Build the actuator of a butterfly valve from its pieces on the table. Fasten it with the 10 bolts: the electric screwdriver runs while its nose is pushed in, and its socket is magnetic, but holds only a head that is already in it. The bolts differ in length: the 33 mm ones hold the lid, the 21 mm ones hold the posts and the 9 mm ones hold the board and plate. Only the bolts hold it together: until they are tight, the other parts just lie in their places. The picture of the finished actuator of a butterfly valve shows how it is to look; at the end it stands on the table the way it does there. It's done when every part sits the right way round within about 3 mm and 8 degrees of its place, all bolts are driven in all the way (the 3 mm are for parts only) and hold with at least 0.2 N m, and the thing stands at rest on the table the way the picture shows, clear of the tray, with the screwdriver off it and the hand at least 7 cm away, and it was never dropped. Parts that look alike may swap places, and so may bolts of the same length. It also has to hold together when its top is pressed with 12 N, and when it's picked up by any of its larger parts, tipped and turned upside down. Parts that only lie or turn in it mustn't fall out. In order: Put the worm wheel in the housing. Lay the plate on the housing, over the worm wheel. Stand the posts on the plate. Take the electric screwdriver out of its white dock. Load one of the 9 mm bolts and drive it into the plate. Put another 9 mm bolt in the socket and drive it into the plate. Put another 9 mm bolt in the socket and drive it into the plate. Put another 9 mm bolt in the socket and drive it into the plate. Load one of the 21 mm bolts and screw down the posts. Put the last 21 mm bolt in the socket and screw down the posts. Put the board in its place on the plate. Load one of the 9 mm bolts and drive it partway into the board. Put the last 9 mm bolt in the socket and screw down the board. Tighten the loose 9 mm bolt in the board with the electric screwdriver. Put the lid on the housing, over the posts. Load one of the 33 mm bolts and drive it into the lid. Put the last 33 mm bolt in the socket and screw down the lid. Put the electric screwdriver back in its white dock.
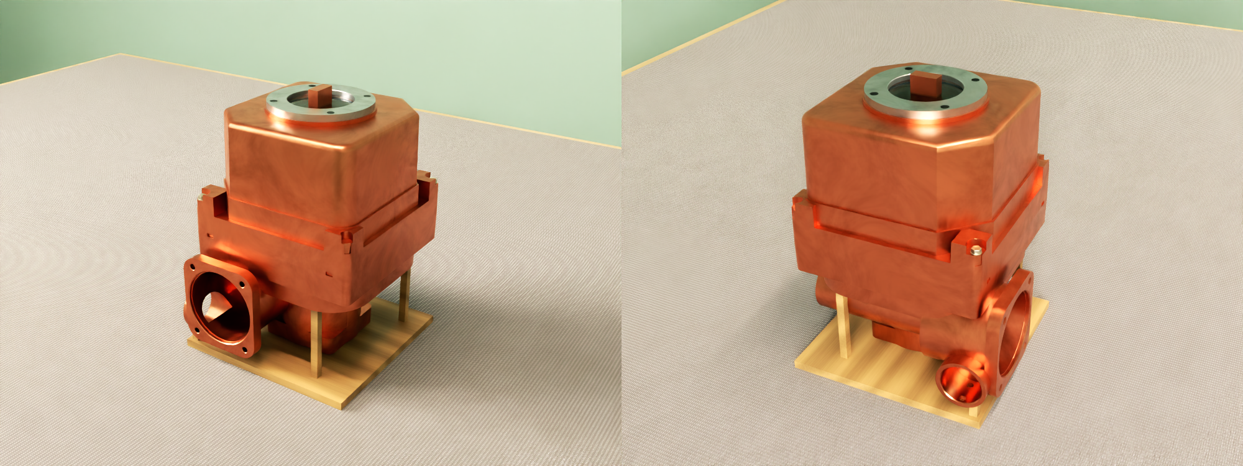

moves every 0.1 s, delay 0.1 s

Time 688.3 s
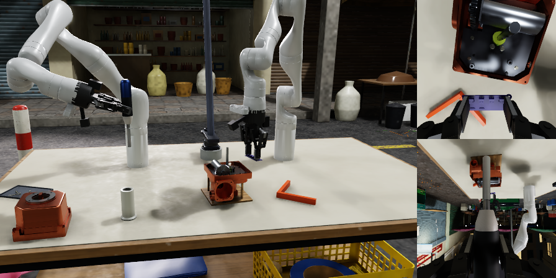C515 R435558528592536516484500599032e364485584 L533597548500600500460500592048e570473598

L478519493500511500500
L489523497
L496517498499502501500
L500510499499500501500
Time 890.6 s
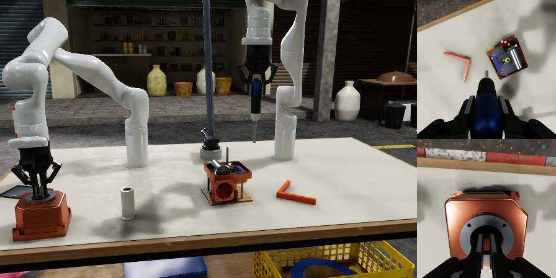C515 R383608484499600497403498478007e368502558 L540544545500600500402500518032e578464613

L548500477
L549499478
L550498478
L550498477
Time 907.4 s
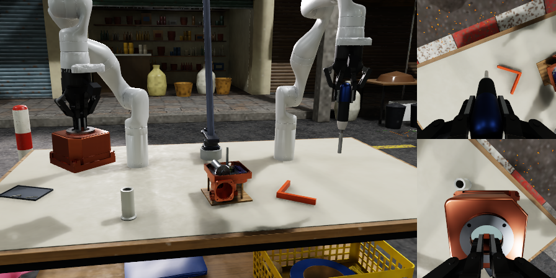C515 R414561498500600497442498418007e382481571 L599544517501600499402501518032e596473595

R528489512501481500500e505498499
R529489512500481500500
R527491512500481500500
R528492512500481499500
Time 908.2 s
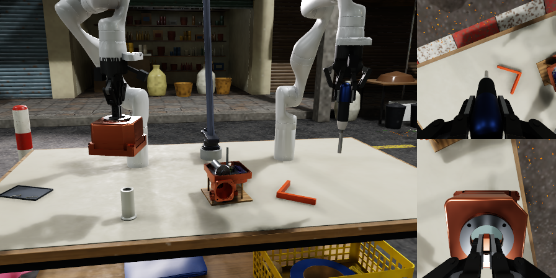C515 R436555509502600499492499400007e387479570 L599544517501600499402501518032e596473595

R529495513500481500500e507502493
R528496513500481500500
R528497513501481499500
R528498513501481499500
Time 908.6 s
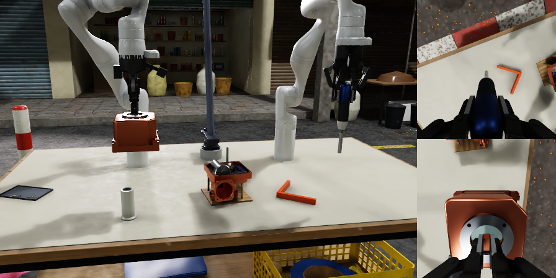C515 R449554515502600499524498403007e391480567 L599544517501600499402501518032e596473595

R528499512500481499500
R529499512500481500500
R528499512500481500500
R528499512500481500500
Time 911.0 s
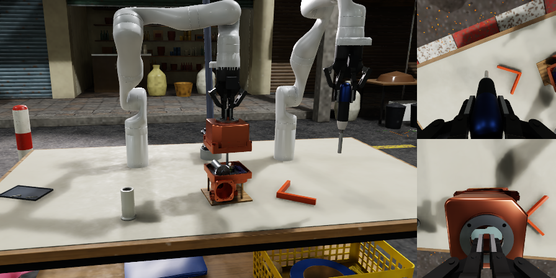C515 R513567544501600504596498527007e437498542 L599544517501600499402501518032e596473595

R499520501
R498514500
R499505500
hold
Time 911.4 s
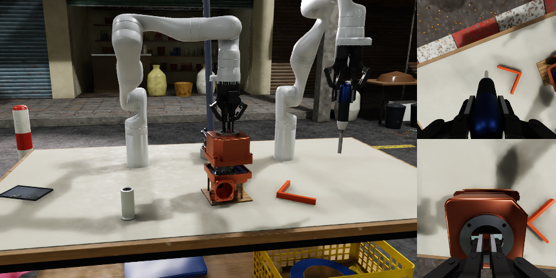C515 R513576544501600504596498527007e436500540 L599544517501600499402501518032e596473595

hold
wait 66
R500499500
R501502501500499501500
R502507502499499501500
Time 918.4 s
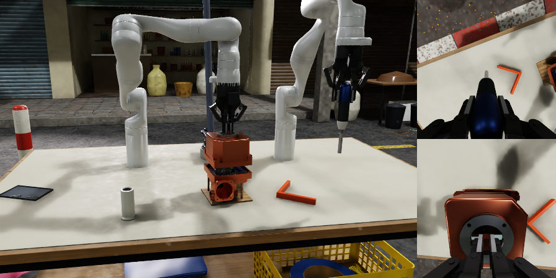C515 R513576544501600504596498527007e436501540 L599544517501600499402501518032e596473595

R501510502
R500510501
R500505500
R500500501
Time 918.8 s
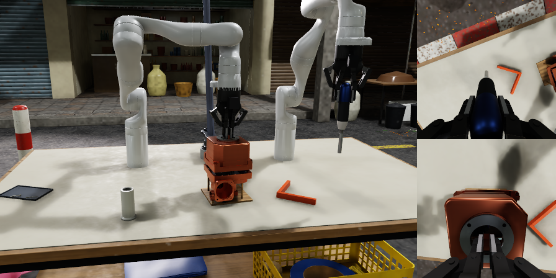C515 R513580545501600503596499528007e437502539 L599544517501600499402501518032e596473595

hold
hold
hold
hold
hold
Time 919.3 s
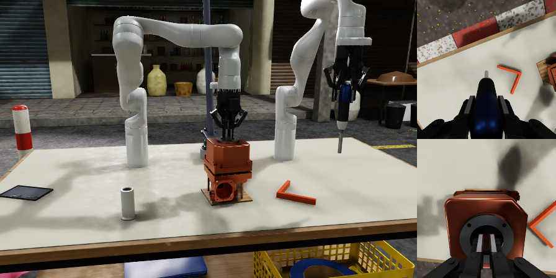C515 R513581545501600503596499528007e437502539 L599544517501600499402501518032e596473595

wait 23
R500499499
R500500499500501500500
R500502499
R500503499
R500503499
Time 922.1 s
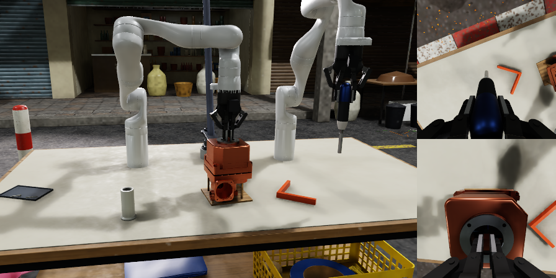C515 R513582545501600503596499527007e437502539 L599544517501600499402501518032e596473595

R500501500
R500501499
R500501499
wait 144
R501503499500500500514
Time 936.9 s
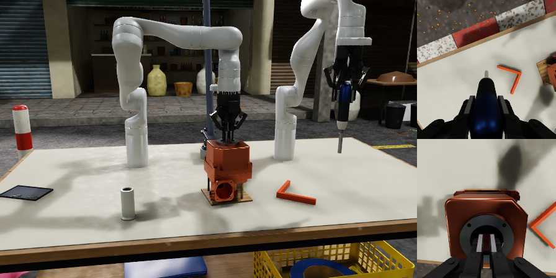C515 R513583545501600503596498527007e437503538 L599544517501600499402501518032e596473595

R501503499500500500509
hold
hold
hold
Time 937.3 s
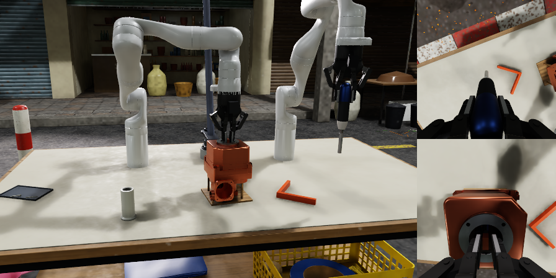C515 R513583545501600503596498527016e437503538 L599544517501600499402501518032e596473595

hold
R499499500
R499493500e499500500
R499485499
R498476500500501500500
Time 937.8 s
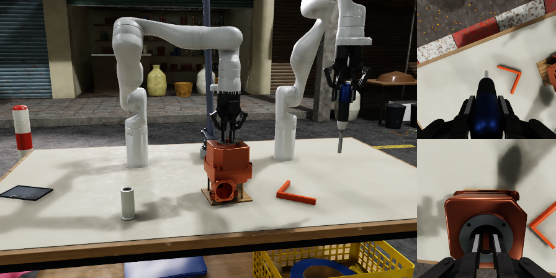C515 R513582545501600503596498527017e437503538 L599544517501600499402501518032e596473595

R491475501500503500503
R473490500499507501503
R457508498499511502503e461492503
R449515499500513502494
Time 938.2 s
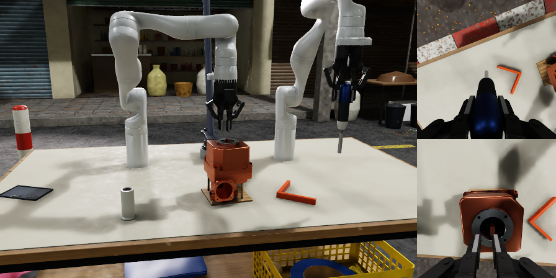C515 R508574545501600502597499522020e432497542 L599544517501600499402501518032e596473595

R447515499500514501493
R448515498500514501500e453494508
R449515497500514502500
R448514498500514502500
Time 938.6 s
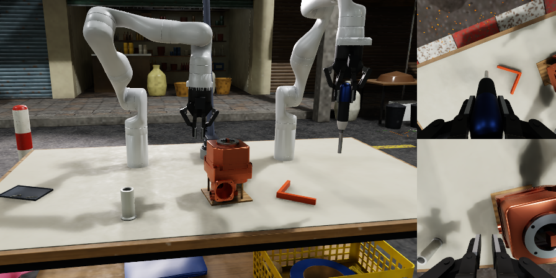C515 R486581544499600501600501502012e412495544 L599544517501600499402501518032e596473595

R447515498500514502500e455497515
R447515498499514502500
R448514497499513501497
R447513496499513501500e457500521
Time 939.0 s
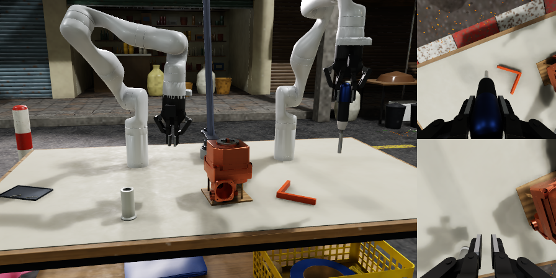C515 R465587544497600501598503482013e393493551 L599544517501600499402501518032e596473595

R446513496499514502500
R448514498499514502500
R448515499499514502500
R448515499499513501500e463504526
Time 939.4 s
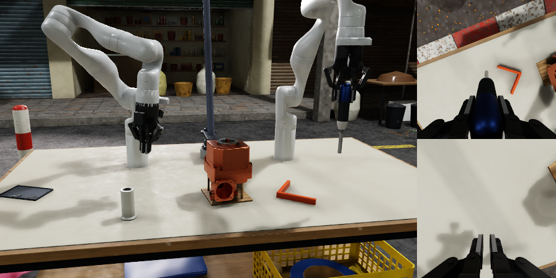C515 R440594543495600500592505460009e372492564 L599544517501600499402501518032e596473595

R447515499498513501503
R448514499498514501503
R448514499498514502497e470507528
R449515499498514502500
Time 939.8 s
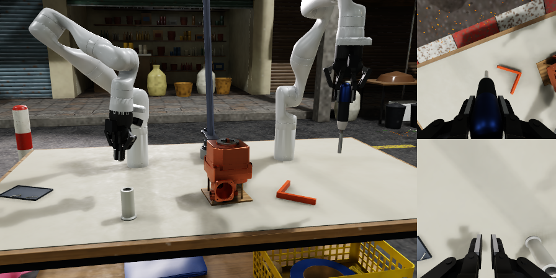C515 R418600543493600499581505442007e358495576 L599544517501600499402501518032e596473595

R449516499498514502500
R448515498498513501500
R447515498498513501500e475511528
R447514497498514502500
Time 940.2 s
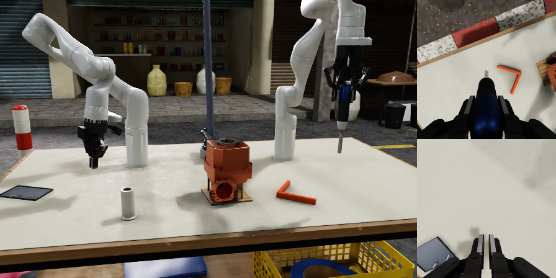C515 R396607542491600498568505427006e347499588 L599544517501600499402501518032e596473595

R448514497498514502500
R448514497497513502500e481512525
R448514498497513501500
R448514499497514501500
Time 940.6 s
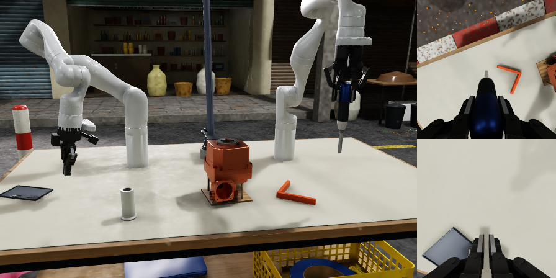C515 R377612541489599497554504416006e341503596 L599544517501600499402501518032e596473595

R448514498497514502500e486512521
R448514498497514502500
R450513497497513502500
R452513498497512502500e489514514
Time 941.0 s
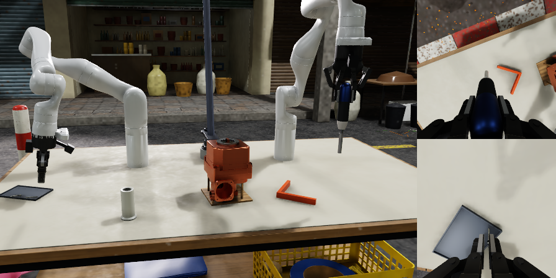C515 R353619541486599496533501406006e333509607 L599544517501600499402501518032e596473595

R459511498497510501500
R471508499498508501500
R483504499499505501500
hold
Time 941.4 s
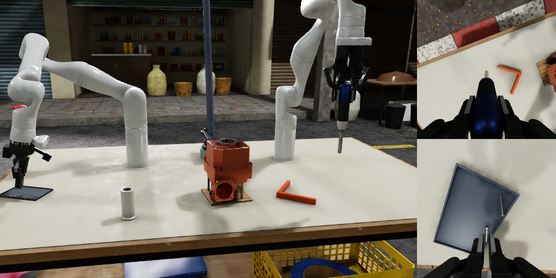C515 R338624540485599495520498402006e330514610 L599544517501600499402501518032e596473595

R498500499
hold
hold
hold
hold
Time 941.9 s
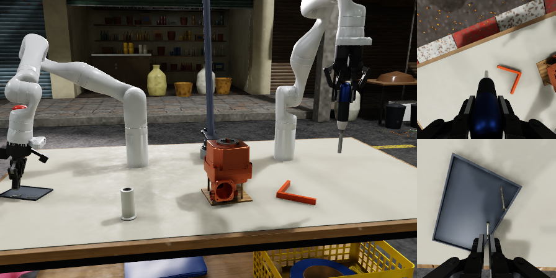C515 R336624540484599495519498402006e330514610 L599544517501600499402501518032e596473595

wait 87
R500500500500500500503
R500501500500500499500
R501502500500500497505
R502504500501500493500
R504506500502500489500
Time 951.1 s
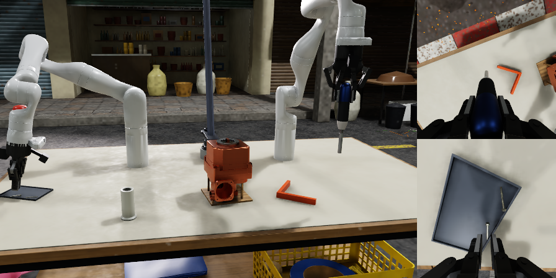C515 R337624540486599495520498402011e330514610 L599544517501600499402501518032e596473595

R505508500502500488500e489522505
R504507500501500490500
R503508500501500494500
R501508500501499498505
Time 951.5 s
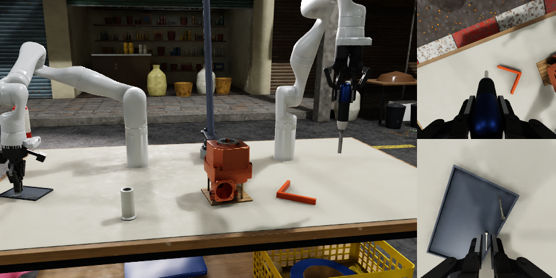C515 R338627540501600497519497402011e326522613 L599544517501600499402501518032e596473595

R500506502500496500500
R499502504500493500500
R498501506500490500500
R498500505500488500505
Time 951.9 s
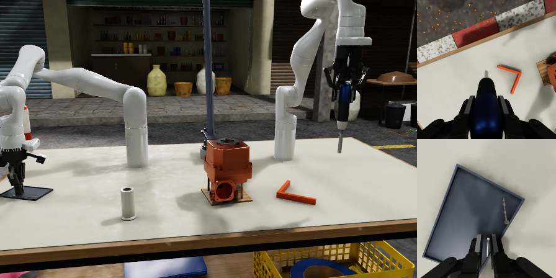C515 R338629541503600498527497404011e325524613 L599544517501600499402501518032e596473595

R497500506500487500505
R498500505500485500497e497506507
R497501505500485500500
R497501504500486500500
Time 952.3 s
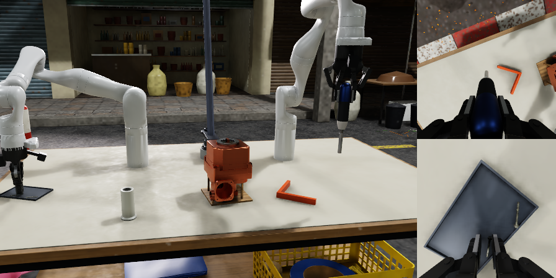C515 R337629543503600498546497411013e324526617 L599544517501600499402501518032e596473595

R498500503500489501500
R499500502500492500500
R500500501500496500500
R499500500
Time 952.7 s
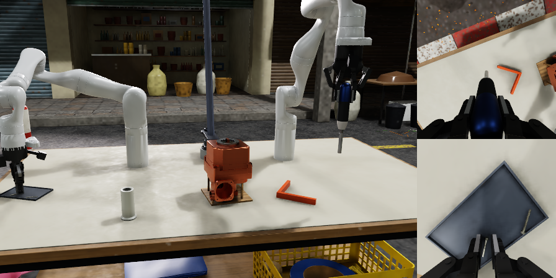C515 R336629545503600499558497419013e324527618 L599544517501600499402501518032e596473595

R500496498
R498491497
R495489495
R492491493
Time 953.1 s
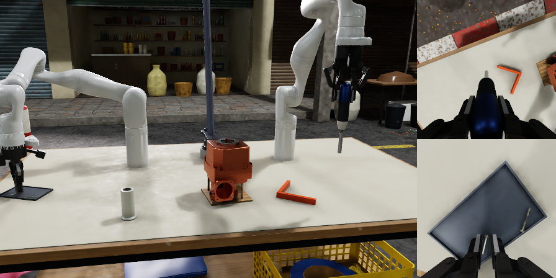C515 R335627544503600499559497419013e324526618 L599544517501600499402501518032e596473595

R494494494
hold
hold
hold
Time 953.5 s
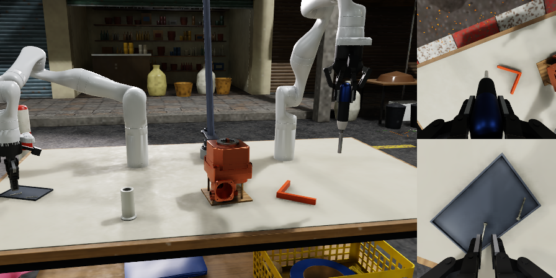C515 R333625542503600499558497419013e325525616 L599544517501600499402501518032e596473595

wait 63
R500500499500500500503
R500501500500501500503e499504500
R500501500500503500497
R500503502500506500500
R499504501500509500500
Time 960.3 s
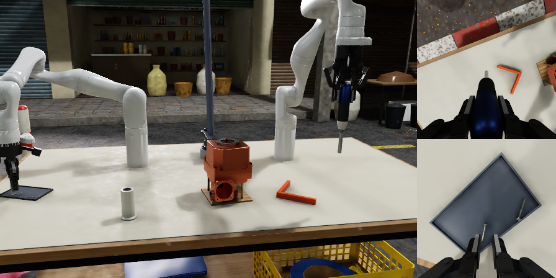C515 R333625542503600499556497417010e324526616 L599544517501600499402501518032e596473595

R499506502501510500500
R499507502501510500500
R500509501500506500500
R500510500
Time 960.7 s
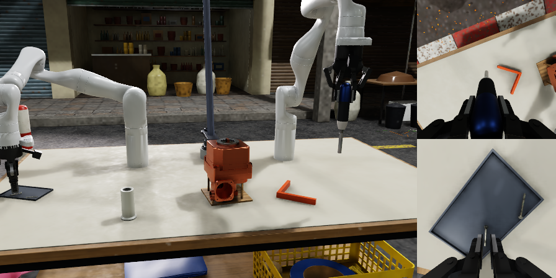C515 R333628543503600499545498411010e324526616 L599544517501600499402501518032e596473595

R501508500
R500503500500500500500
R500501500500500499497
hold
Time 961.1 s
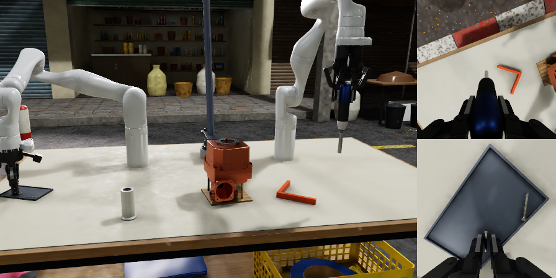C515 R333630543503600499543498410010e324527615 L599544517501600499402501518032e596473595

hold
R501501500500500500504
hold
hold
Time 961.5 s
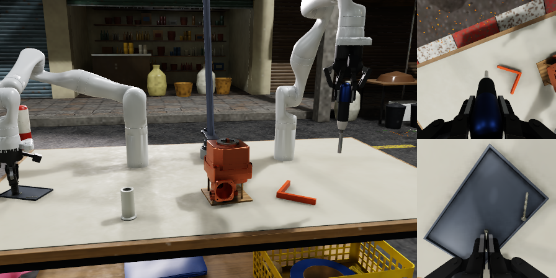C515 R333630543504600499543498410003e324527615 L599544517501600499402501518032e596473595

hold
hold
hold
hold
hold
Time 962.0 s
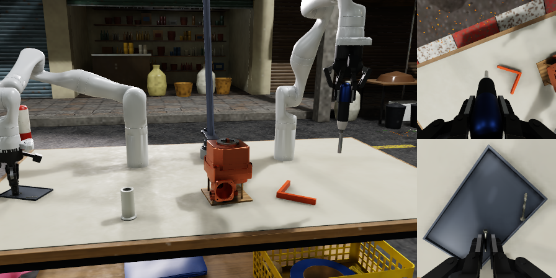C515 R333630542504600499543498410010e324527615 L599544517501600499402501518032e596473595

hold
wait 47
R500499501500500500497
R500502501500500500509
R499502500
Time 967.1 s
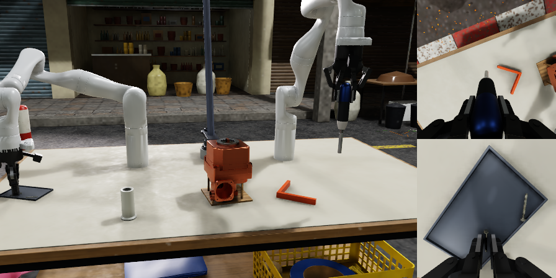C515 R334630543504600499543497410010e324527616 L599544517501600499402501518032e596473595

hold
R499501499500500500514
hold
R501503498500500500486
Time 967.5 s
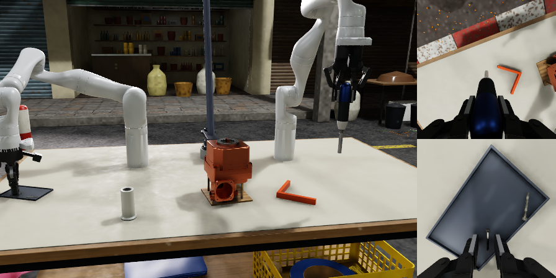C515 R333630543503600499543497410023e324526616 L599544517501600499402501518032e596473595

hold
hold
R499505504501501500492
hold
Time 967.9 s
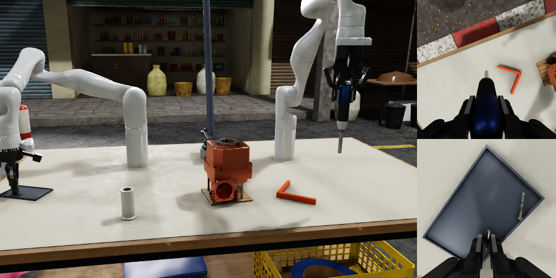C515 R334629542503600498543497410005e324526615 L599544517501600499402501518032e596473595

hold
R500505501
R500500500500500500500
hold
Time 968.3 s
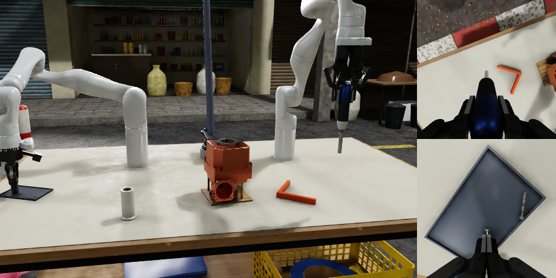C515 R333629542503600499543498410000e324526615 L599544517501600499402501518032e596473595

hold
hold
hold
hold
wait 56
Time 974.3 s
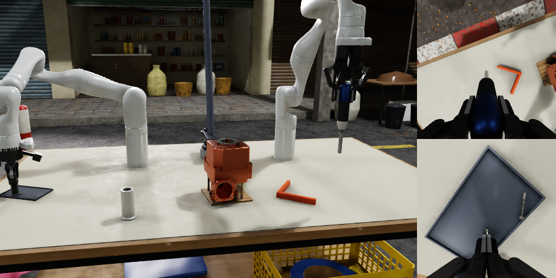C515 R333629542503600499543498410000e324526615 L599544517501600499402501518032e596473595

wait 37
R500501500500500500514
R500501500500500500509
hold
hold
hold
hold
